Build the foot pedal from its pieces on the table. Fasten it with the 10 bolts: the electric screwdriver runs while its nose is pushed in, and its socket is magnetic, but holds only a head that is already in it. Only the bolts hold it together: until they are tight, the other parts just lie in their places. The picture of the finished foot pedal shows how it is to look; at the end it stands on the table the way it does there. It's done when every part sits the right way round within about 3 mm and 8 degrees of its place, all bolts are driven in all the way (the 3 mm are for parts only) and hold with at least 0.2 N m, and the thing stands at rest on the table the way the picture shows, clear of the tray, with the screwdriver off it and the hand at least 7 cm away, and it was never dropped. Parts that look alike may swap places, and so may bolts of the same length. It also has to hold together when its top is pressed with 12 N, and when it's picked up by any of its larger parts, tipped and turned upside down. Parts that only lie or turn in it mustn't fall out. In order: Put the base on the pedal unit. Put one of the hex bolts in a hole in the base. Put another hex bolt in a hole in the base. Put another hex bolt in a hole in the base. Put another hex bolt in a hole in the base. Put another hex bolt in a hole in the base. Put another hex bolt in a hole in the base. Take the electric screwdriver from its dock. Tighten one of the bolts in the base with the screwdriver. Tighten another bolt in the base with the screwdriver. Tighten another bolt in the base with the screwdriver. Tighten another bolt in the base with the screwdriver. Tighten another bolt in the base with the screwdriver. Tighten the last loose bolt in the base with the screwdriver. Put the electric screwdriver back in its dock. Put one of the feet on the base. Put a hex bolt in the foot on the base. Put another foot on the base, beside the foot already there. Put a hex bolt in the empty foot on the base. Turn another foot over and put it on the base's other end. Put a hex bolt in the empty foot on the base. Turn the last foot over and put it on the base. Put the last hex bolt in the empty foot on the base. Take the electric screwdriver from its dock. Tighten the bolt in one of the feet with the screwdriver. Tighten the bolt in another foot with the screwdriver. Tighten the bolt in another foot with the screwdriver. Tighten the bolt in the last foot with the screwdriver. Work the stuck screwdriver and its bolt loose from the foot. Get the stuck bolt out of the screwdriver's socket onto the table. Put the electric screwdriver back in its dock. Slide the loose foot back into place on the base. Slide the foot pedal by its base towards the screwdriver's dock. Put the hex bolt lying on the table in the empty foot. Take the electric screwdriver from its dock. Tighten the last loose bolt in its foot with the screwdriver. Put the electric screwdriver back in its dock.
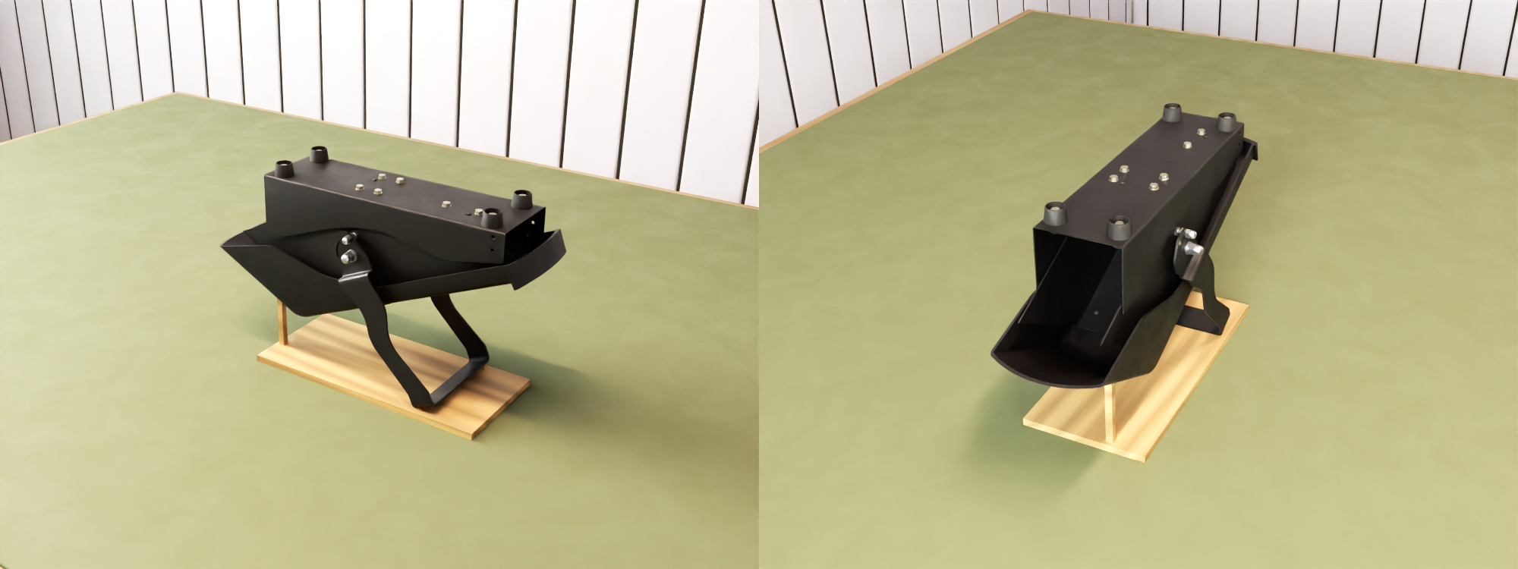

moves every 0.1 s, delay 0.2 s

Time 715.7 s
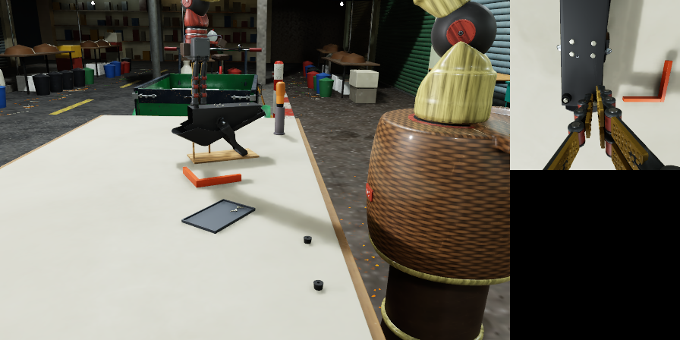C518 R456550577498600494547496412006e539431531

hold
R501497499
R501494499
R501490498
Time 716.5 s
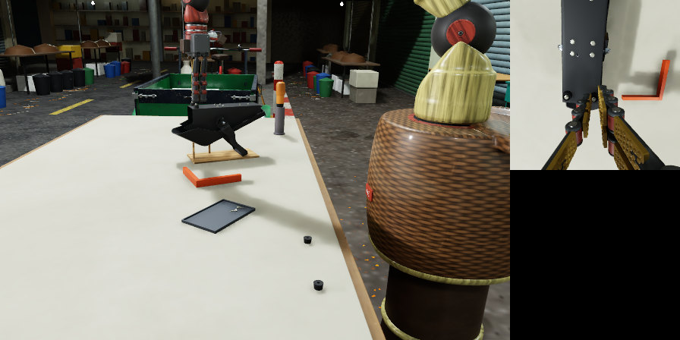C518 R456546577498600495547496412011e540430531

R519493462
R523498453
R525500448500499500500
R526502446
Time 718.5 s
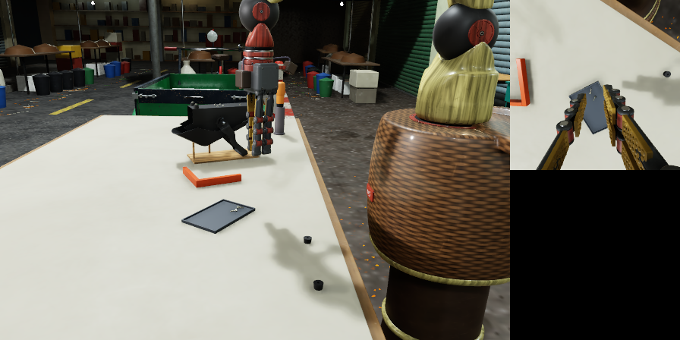C518 R501561479498600499550500413028e566407485

R525521451
R525523451
R524522451
R522521453499499500500
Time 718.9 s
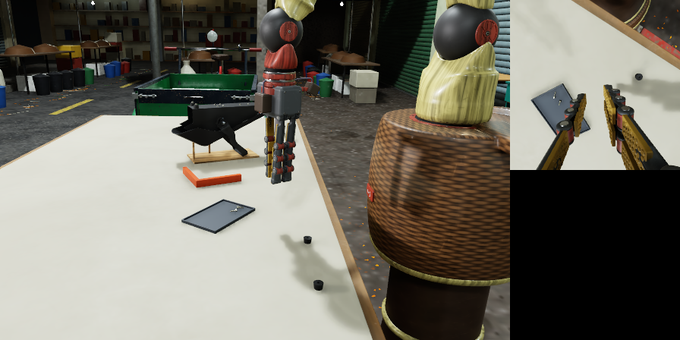C518 R511570459498600499551500414028e565410475

R519520458
R515518467
R510515479
R505509489
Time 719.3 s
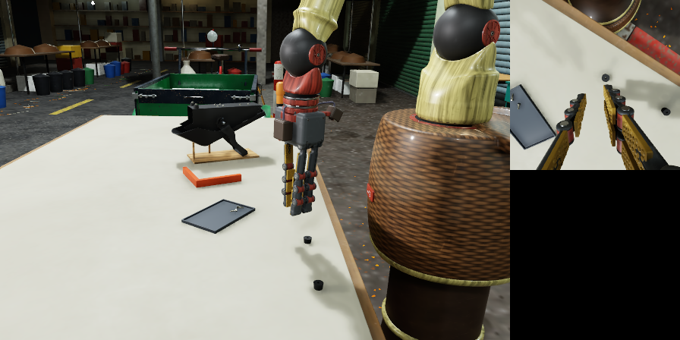C518 R519579441498600499552501414028e563415463

hold
hold
R500498501
hold
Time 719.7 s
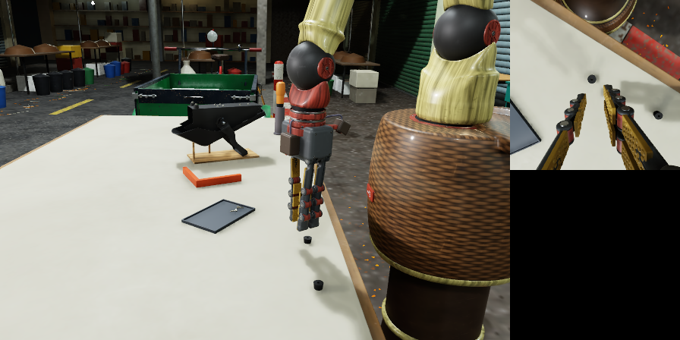C518 R521583437498600499552500414028e562418458

hold
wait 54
R502500502500500500503
R507509507
R514518512
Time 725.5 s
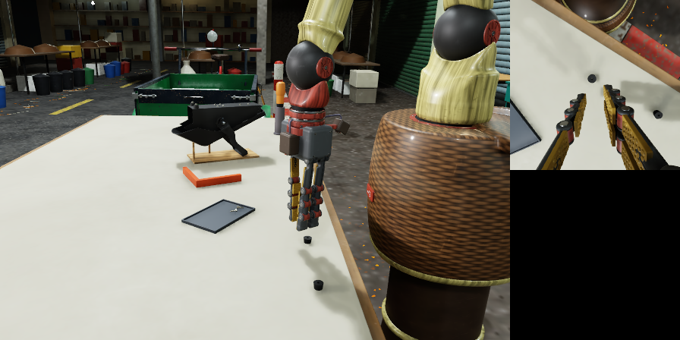C518 R521583437498600498552499414028e562418458

R516520513
R513515510500500500497
R508511506
R504509502
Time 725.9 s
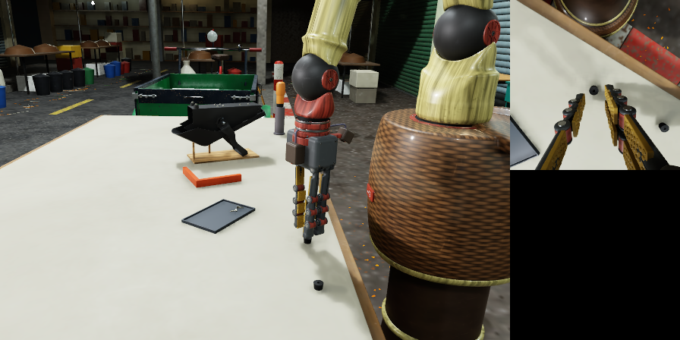C518 R524589440498600498551499414031e560421458

R501506500
R500505501500500500505
R500504501
hold
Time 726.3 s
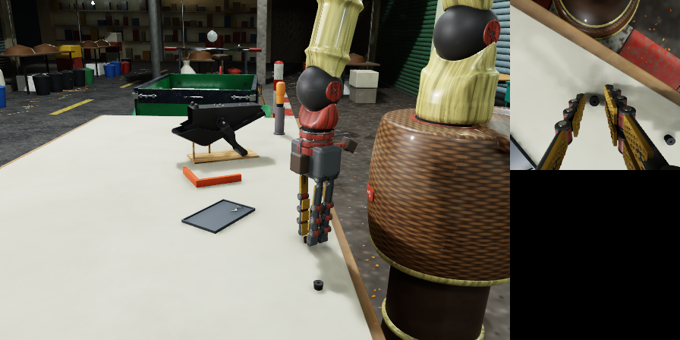C518 R526593441498600498551499414030e558424457

R501500501
R501499501
R501499501500500500482
hold
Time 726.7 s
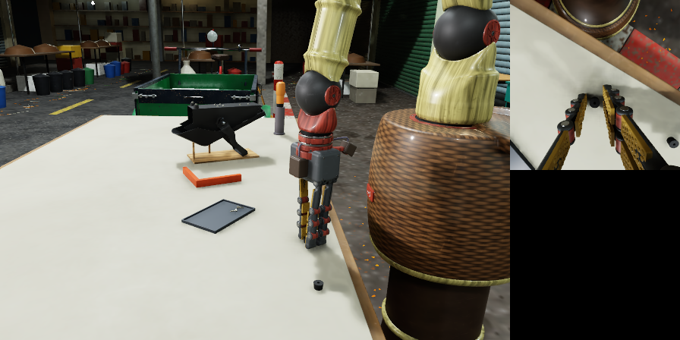C518 R526594441499600498551499414026e557425456

hold
hold
hold
hold
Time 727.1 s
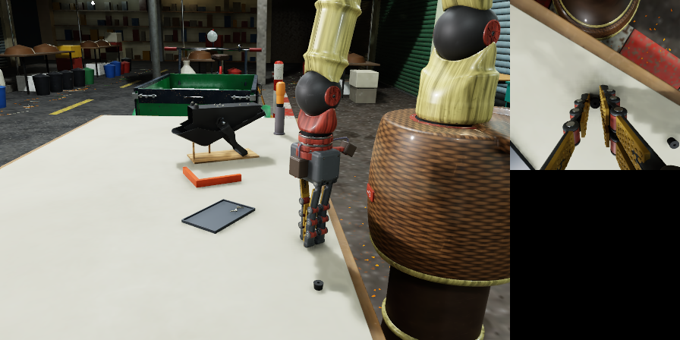C518 R526595441499600499551499414015e557425456

hold
hold
hold
R501496500
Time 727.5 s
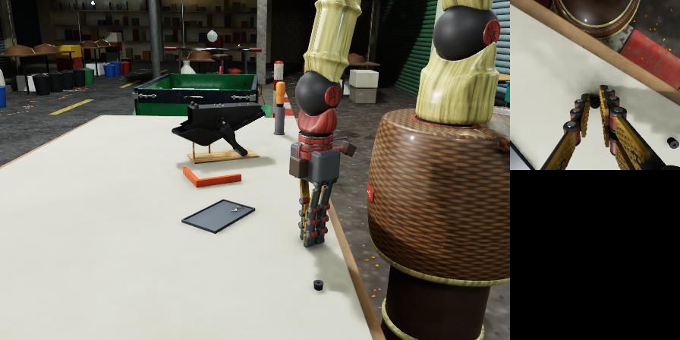C518 R526595441499600499551499414015e557425456

R501494500
R500491501
R501492502
hold
hold
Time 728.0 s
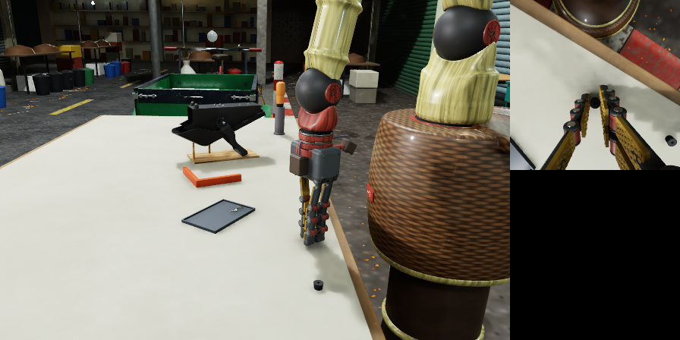C518 R526593441499600499551500414014e557424457

hold
hold
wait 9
R499495505
R496491511
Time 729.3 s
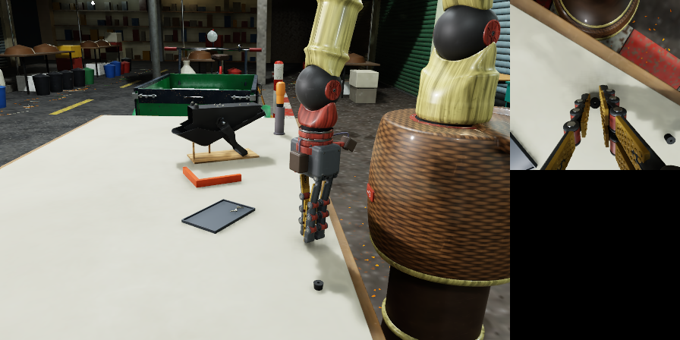C518 R526592441499600499551499414014e558424457

R490487522501499498500
R485486533503499495500
R479486543505499492500
R475488550507499490500
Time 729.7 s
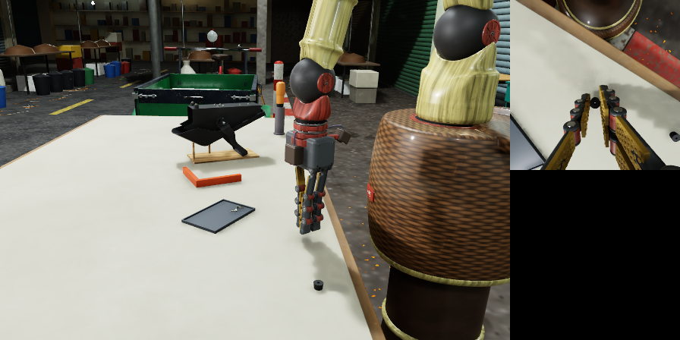C518 R523589447500600499552499415014e558422460

R472489553509499488500
R470490553511499486500
R470492553512499484500
R471495553513498482500
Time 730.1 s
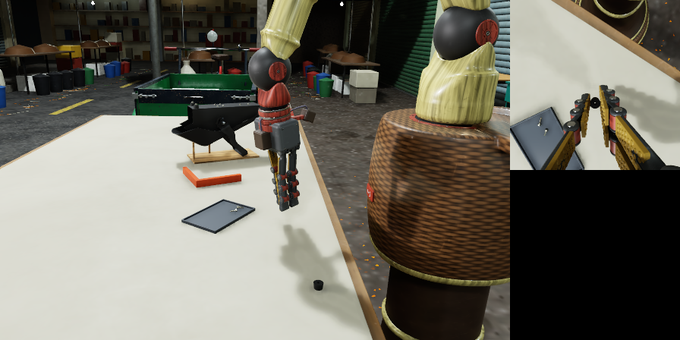C518 R514584466515599507553498415014e550422470

R473498553514499480500
R473499552515499479500
R474500550516499478500
R474500547516498478500
